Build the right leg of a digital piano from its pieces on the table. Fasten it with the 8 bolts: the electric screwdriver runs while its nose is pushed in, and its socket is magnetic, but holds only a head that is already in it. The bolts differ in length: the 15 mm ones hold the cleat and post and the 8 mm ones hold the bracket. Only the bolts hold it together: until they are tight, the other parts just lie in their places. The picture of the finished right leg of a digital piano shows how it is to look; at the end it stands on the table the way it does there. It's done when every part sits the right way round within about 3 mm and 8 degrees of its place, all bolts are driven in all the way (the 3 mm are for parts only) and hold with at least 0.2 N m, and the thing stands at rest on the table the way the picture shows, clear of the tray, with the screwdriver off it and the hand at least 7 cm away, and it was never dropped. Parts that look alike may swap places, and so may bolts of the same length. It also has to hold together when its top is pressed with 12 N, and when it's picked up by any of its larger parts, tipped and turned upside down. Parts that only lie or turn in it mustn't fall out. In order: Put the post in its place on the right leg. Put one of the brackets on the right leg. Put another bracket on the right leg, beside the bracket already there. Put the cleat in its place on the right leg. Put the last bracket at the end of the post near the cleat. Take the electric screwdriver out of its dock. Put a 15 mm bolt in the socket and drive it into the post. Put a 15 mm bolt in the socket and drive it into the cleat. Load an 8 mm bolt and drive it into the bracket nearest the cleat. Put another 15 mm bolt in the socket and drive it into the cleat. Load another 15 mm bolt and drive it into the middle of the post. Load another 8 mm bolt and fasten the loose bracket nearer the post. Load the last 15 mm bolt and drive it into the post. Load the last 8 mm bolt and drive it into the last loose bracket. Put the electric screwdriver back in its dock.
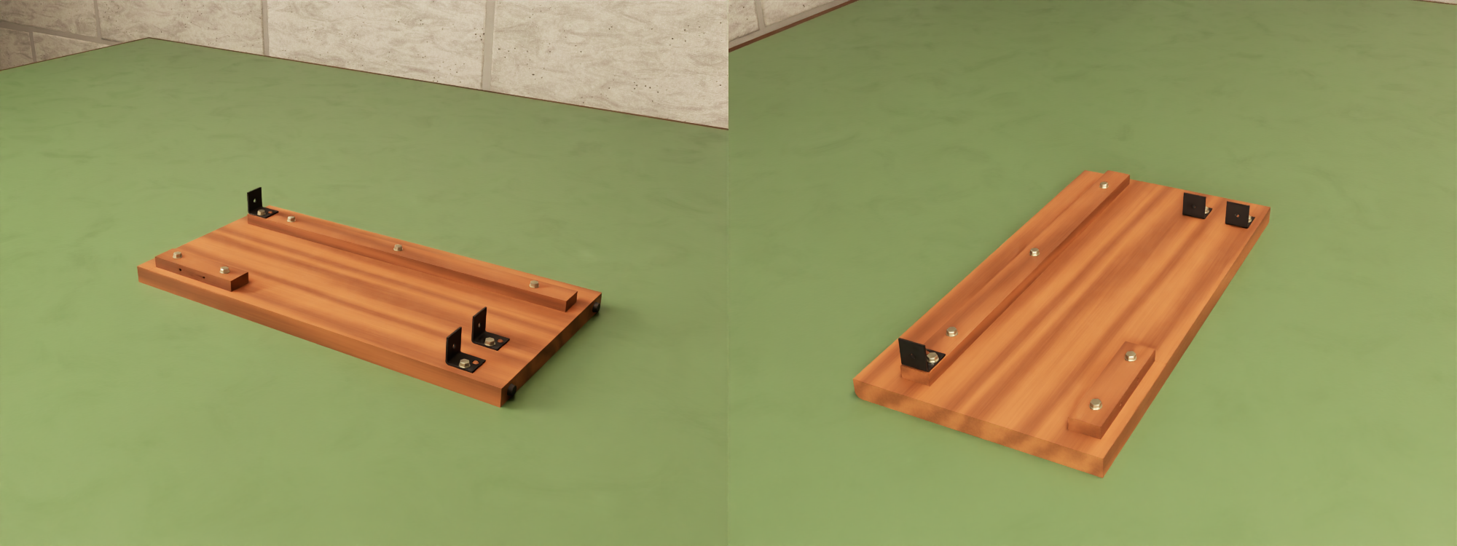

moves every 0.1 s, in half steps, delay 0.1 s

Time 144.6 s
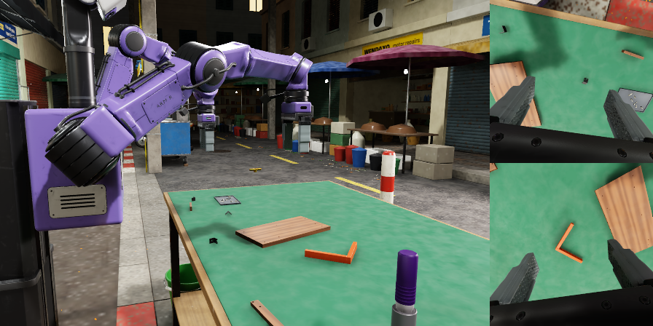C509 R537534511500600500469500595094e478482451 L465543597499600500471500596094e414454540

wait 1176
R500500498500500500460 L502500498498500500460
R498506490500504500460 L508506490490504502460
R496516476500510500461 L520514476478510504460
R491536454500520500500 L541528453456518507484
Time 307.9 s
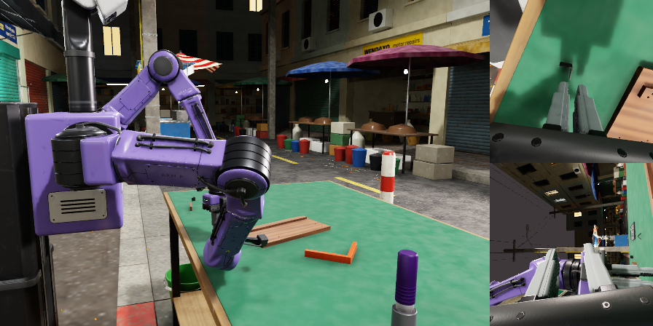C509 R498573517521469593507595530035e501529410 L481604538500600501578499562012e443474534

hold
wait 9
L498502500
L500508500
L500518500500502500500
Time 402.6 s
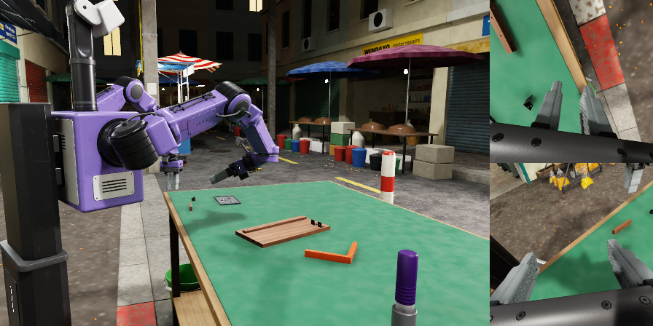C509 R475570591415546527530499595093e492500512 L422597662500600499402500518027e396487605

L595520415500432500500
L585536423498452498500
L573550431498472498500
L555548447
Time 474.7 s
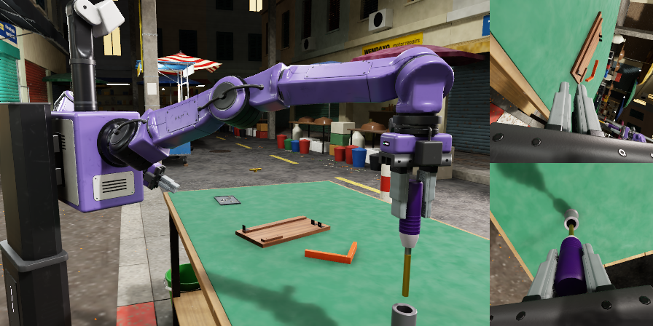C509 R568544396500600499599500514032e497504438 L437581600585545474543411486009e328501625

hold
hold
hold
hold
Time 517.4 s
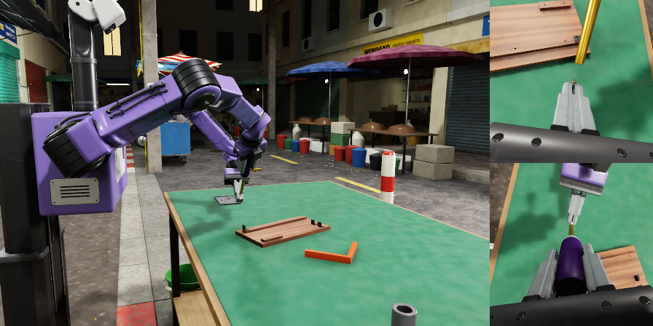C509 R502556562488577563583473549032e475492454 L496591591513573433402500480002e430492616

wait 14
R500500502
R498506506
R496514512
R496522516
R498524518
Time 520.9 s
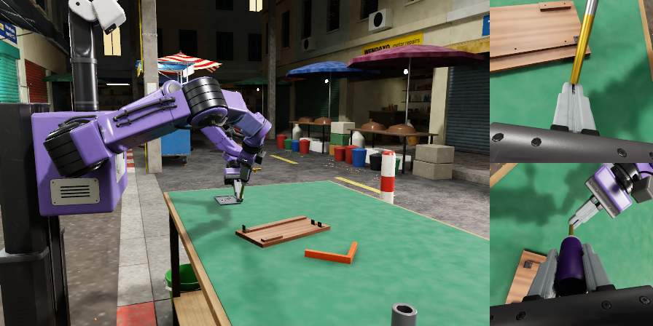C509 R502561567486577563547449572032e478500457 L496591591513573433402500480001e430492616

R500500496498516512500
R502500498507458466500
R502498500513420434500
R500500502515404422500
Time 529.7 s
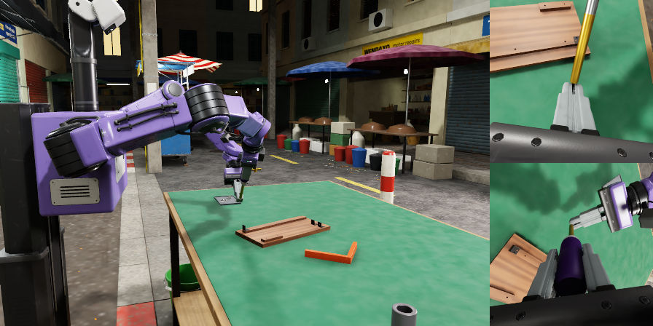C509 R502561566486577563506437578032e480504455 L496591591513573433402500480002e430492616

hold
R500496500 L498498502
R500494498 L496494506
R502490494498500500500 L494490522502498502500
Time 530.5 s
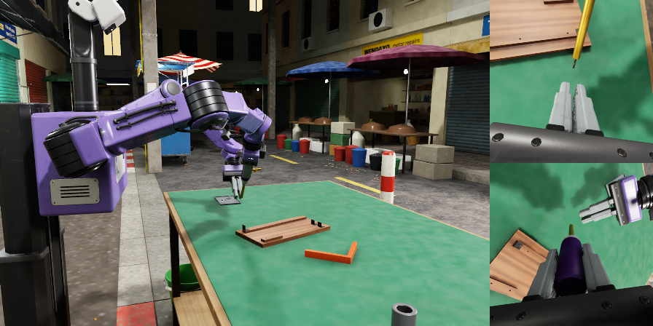C509 R504559564488581557500442582032e479501456 L494589600513576437403497476007e428490617

R516500488445460467500 L464518623528468530500
R520506490435452465500 L462520631532464530500
R522512490431448467500 L460524637534460529500
R520518490440452475500 L460526639534458527500
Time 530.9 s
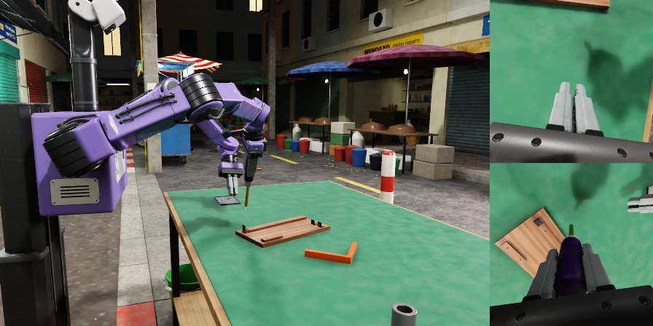C509 R507560562494597525470475592032e473498473 L488592621511587453411487456007e428489615

R516526494450460481500 L458528641536456527500
R510528496466474489500 L460528639536456523500
R504528498482484494500 L460526635538456521500
R502520496 L460526633538456519500
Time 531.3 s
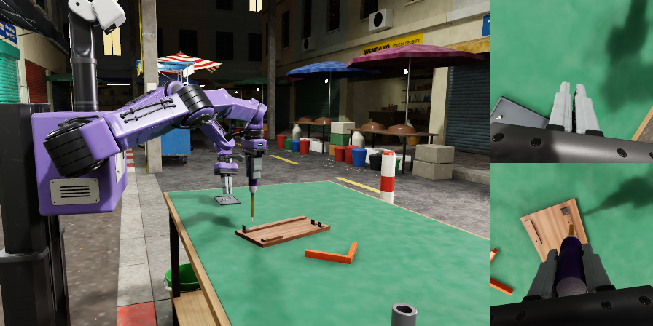C509 R509564562500600501452499588032e467504488 L481597644507596473427486433007e432491613

L458526629538454517500
L462530617534458513500
L466532601530464510500
L475532574524474506500
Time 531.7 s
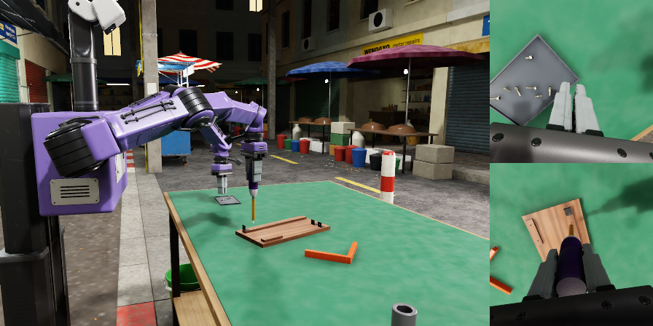C509 R509566561500600501451499587032e468505488 L475601662502600491444494417007e435495613

R498498500 L485528548516484502500
L492520524
L496510510504496500500
L498504504
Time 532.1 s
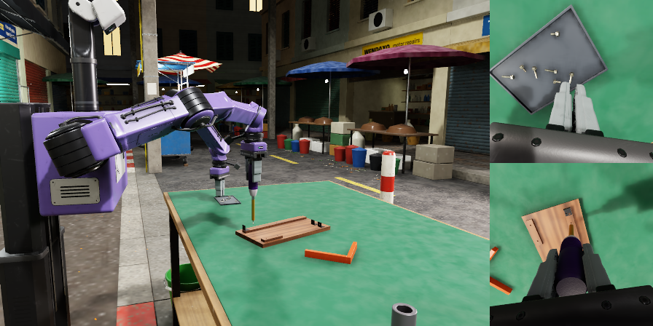C509 R509566561500600501451499587032e468505488 L473606670501600499453500412007e437500614

hold
R500498500498500500500
hold
hold
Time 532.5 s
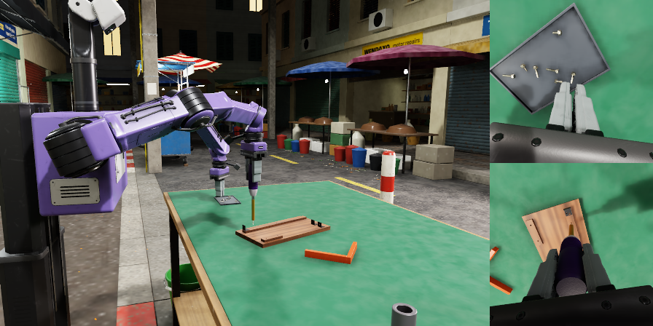C509 R509566561500600500451500587032e468505488 L473606670501600500453500412007e437500614

hold
hold
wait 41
L502500498500500500504
L504502496
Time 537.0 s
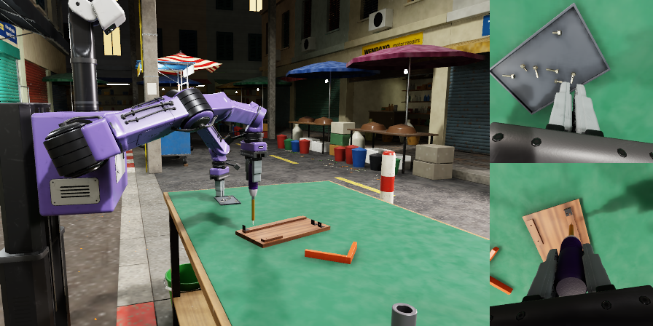C509 R509566561500600500451500587032e467505488 L473606670501600500453500412007e437500614

L508504496
L510506494
L512508494
L512508494
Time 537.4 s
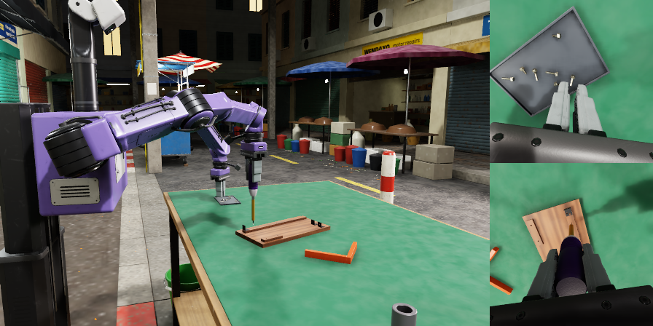C509 R509566561500600500451500587032e467505488 L474607670501600500453500412011e438501614

L512506494
L512508494
L510508492
L510510492
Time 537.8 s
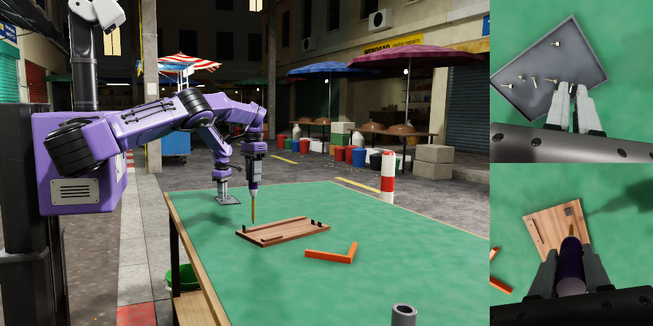C509 R509566561500600500451500587032e467505488 L476608669501600500453500412011e439503613

L510510492
L510510494
L506510496
L504512498
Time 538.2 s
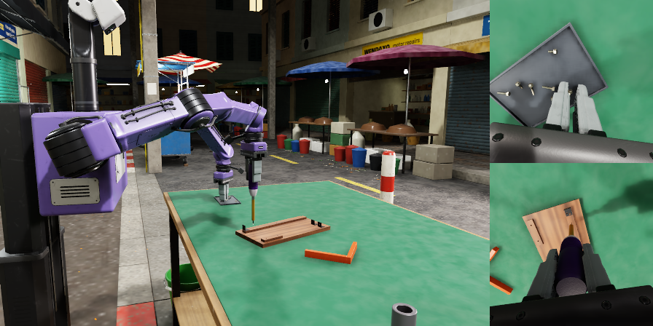C509 R509566561500600500451500587032e467505488 L478610667501600500453500412011e440504613

L502512500
L500510502
L500508502
hold
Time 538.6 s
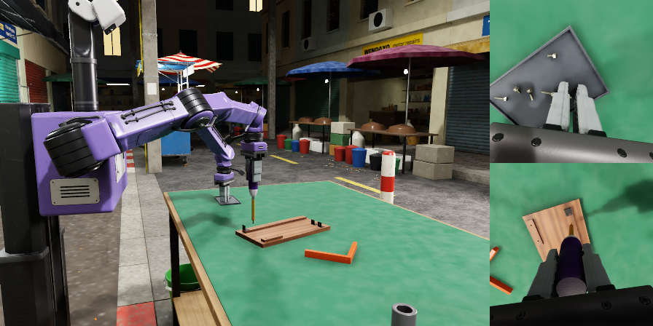C509 R509566561500600500451500587032e467505488 L478612668501600500453500412011e440506613

hold
hold
L500500500500500500495
hold
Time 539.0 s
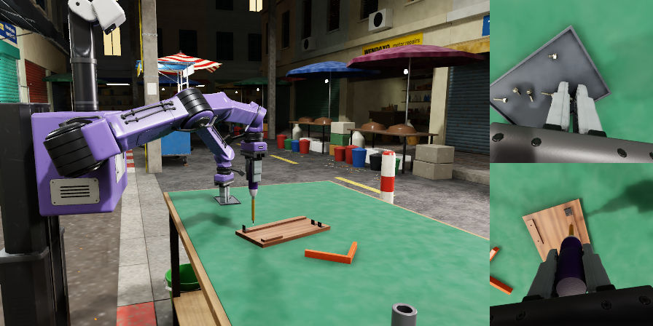C509 R509566561500600500451500587032e467505488 L478612668501600500453500412009e440506614

hold
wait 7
L502500498500498500500
L504500498500492500500
L508500498500486500500
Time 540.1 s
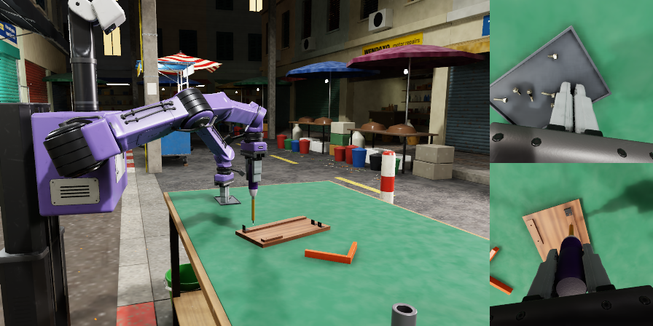C509 R509566561500600500451500587032e467505488 L478612668501600500454500411006e440506613

L510498498500482500500
L514500500500478500500
L514500500500476500500
L514500500500476500500
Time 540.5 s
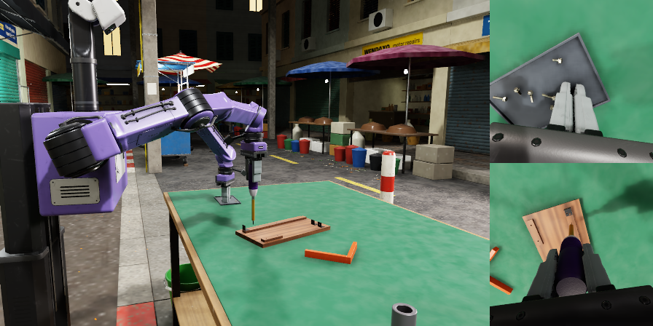C509 R509566561500600500451500587032e467505488 L480612668501600500465500406006e441508613

L514498498500476500500
L516498498500476500500
L516498500500476500500
L512500498500478500500
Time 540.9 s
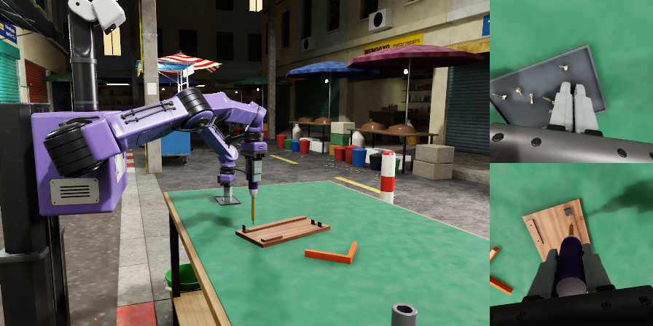C509 R509566561500600500451500587032e467505488 L483612667501600500477500403006e442509612

L508498500502484498500
hold
L500498500500496500500
L500500500500498500500
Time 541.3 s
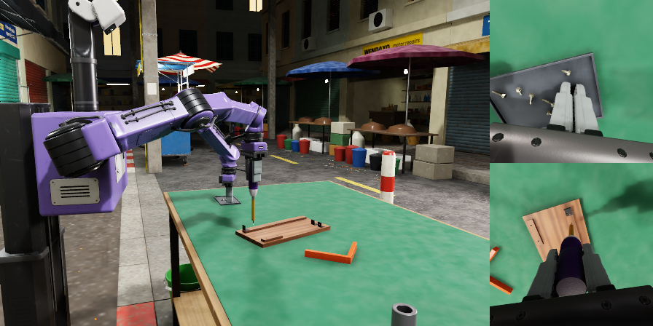C509 R509566561500600500451500587032e467505488 L484612667501600500485501401006e443510611

L500500500
hold
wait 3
L500498500500500500506
hold
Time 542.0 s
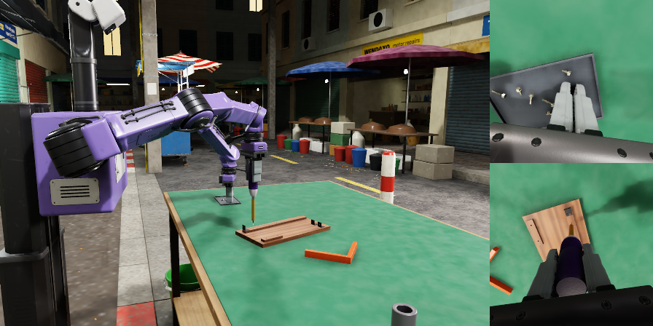C509 R509566561500600500451500587032e467505488 L484612667501600500486500401006e443510611

hold
hold
R500502500e506504494
R500508500 L500494500
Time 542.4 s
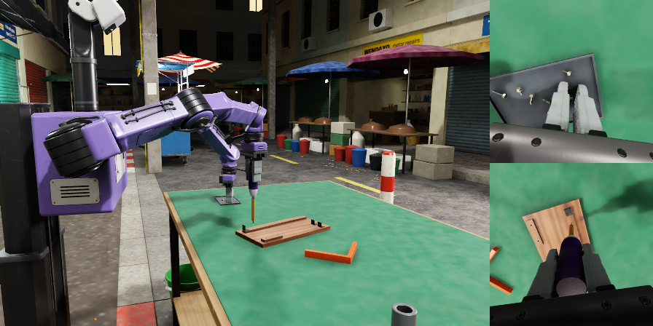C509 R509566561500600500451500587032e467505488 L484612668501600500486500401012e443510611

R500514500 L498488500
R500516498 L494480500
R500512498 L486472500
R500508498 L478468500
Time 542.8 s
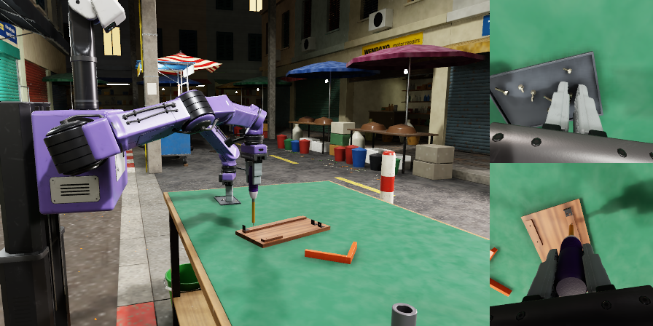C509 R509569561500600500451500587032e468507488 L483610668501600500486500401012e443507611

R500504500 L472472502500500500503
R500502502 L472482502
R498500502 L476492502500500500494
R496500500
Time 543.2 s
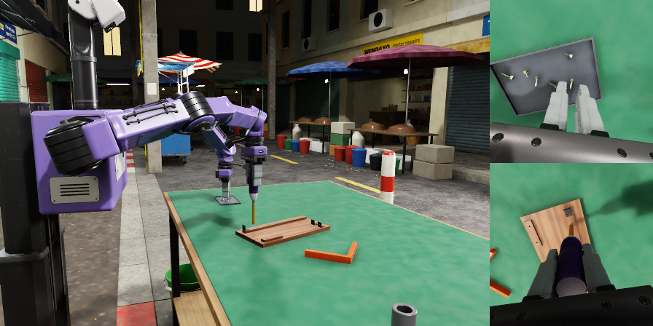C509 R509569561500600500451500587032e468507488 L480606668501600500486500401015e441503611

hold
R500498496
R502498496
R504498500
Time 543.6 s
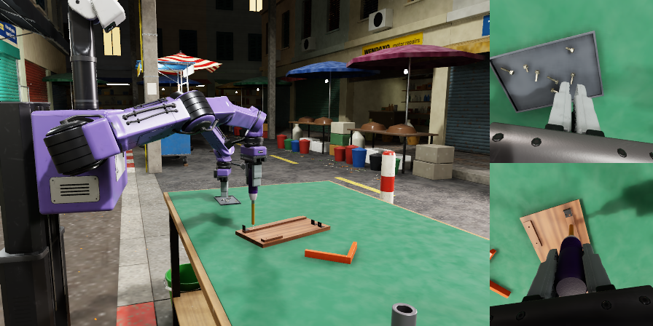C509 R509570561500600500451500587032e469507488 L478606668501600500486501401008e441502611

R500498502
R496498504
R494498502
R496498498
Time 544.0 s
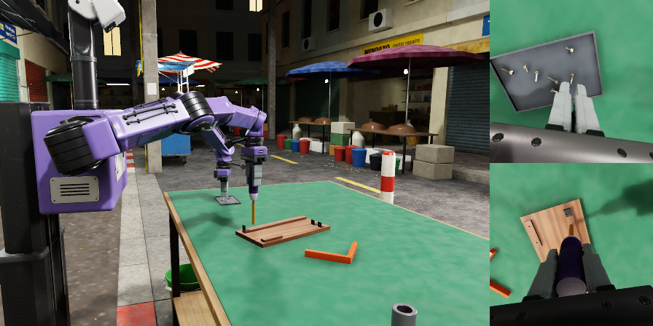C509 R509569562500600499451500587032e468507488 L478606668501600500486500401008e441502611

R500498494
R504500494
R506500498
R504500502
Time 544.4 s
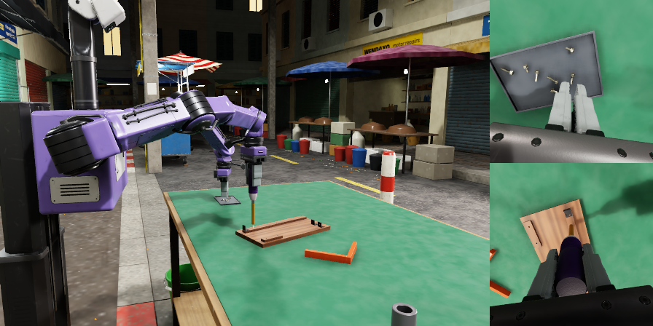C509 R509570561500600500451500587032e469507488 L478606668501600500486500401008e441502611

R500502504
hold
R498502502
hold
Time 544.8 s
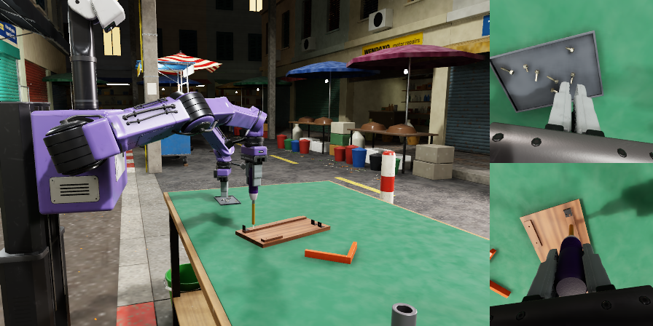C509 R509570562500600499451501587032e468508489 L478606668501600500486501401008e441502611

R500504500 L500500500
hold
hold
R500498498
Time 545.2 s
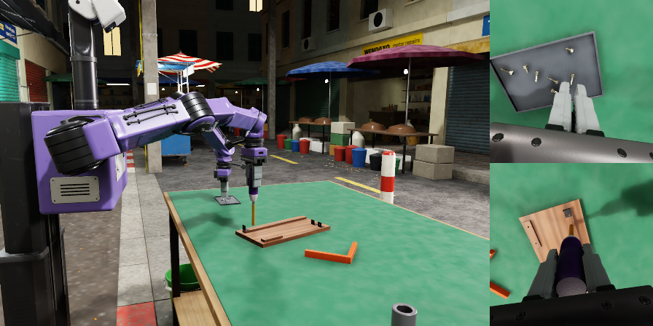C509 R509570562500600499451500587032e468508489 L478606668501600500486500401008e441502611

hold
hold
hold
hold
hold
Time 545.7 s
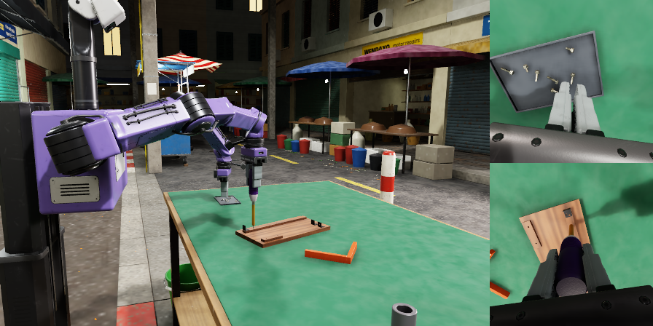C509 R509570562500600500451500587032e468508488 L478606668501600500486500401008e441502611

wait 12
L498500500
R500500500 L500508502500498502500
R500504500 L500520502500496502500
R500508500500500498500 L500530502500494502500
R500510500 L498534500
R500508500 L496530500500496500500
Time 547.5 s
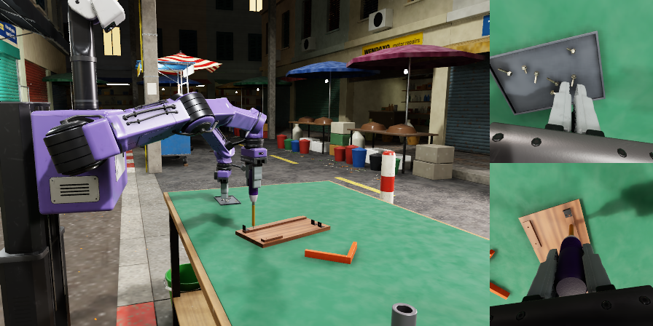C509 R509572562500600500451500587032e468508489 L478610668500600500488500401008e441506612

R498506500 L498520500500498500503
R498508498 L500510500500498500503
R502510498 L502504500500500500488
hold
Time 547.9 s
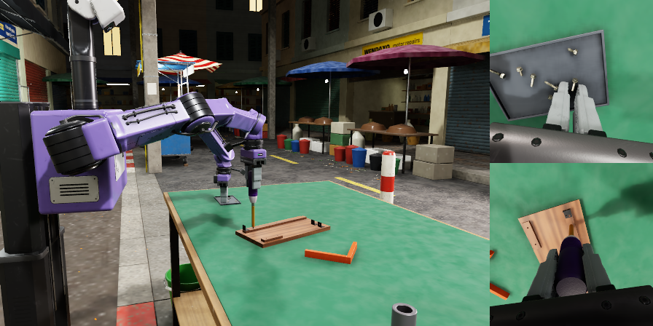C509 R509572561501600500451500587032e469508488 L478612668500600500490500401002e442508612

R504508502
R502508502
R500508504
hold
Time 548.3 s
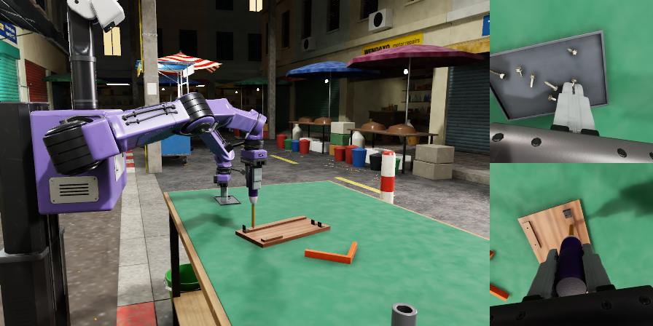C509 R509572561500600500451500587032e469508488 L478612668500600500489500401001e442507612

R502508502
hold
R502508500
hold
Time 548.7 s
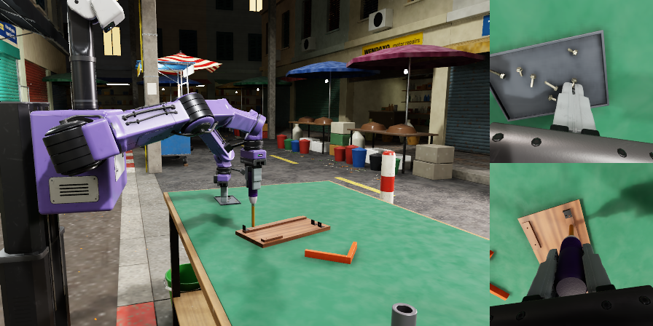C509 R509572562500600500451500587032e468508489 L478612668500600500489500401002e442507612

hold
hold
hold
R502508502
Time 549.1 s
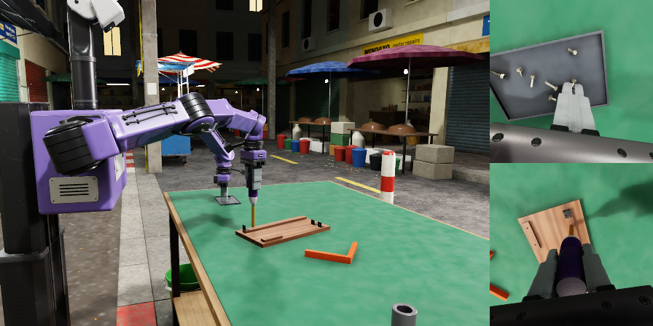C509 R509573561500600500451500587032e469508488 L478612668500600500489500401002e442507612

hold
R502510500
hold
R502508500
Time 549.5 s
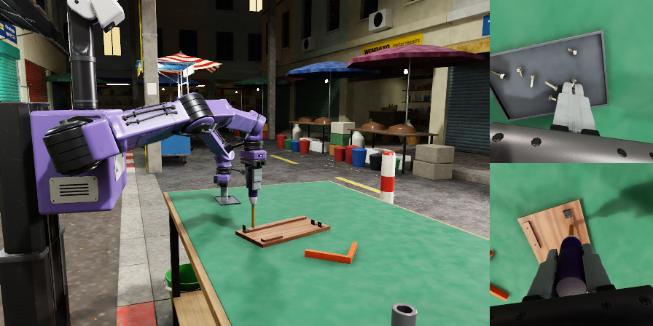C509 R509573562500600500451500587032e468508489 L478612668500600500489500401002e442507612

hold
hold
hold
hold
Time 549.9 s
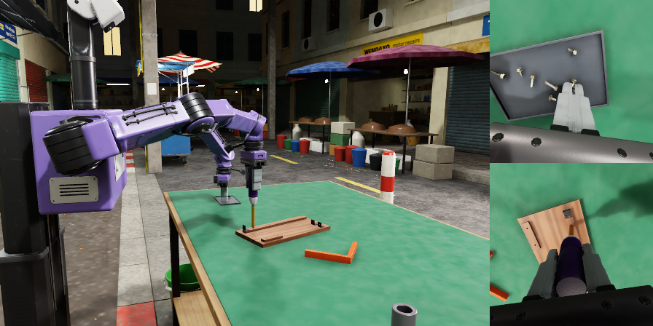C509 R509573561500600500451500587032e469508488 L478612668500600500489500401002e442507612

R500508500
hold
R500510500
hold
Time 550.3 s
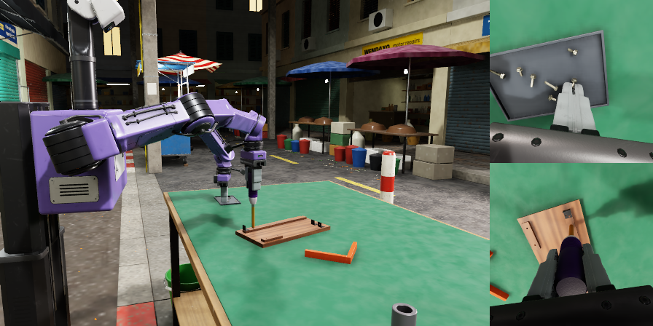C509 R509573561500600500451500587032e469508488 L478612668500600500489500401002e442507612

hold
hold
hold
hold
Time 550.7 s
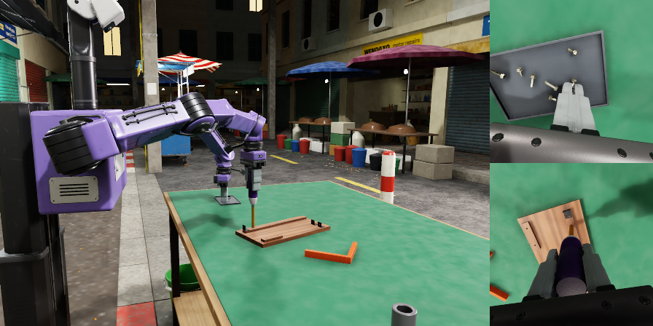C509 R509573561500600500451500587032e469508488 L478612668500600500489500401002e442507612

hold
R502508500
hold
hold
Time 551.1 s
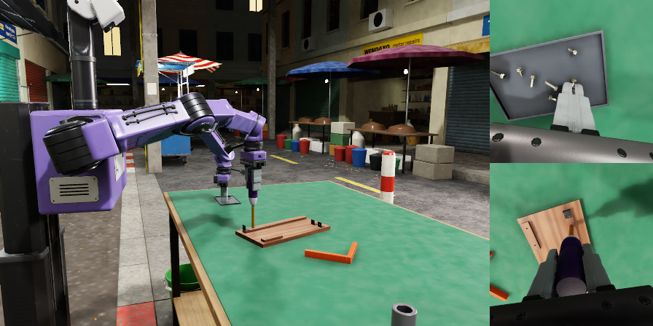C509 R509573561500600500451500587032e469508488 L478612668500600500489500401002e442507612

R502510500
R504510500
hold
hold
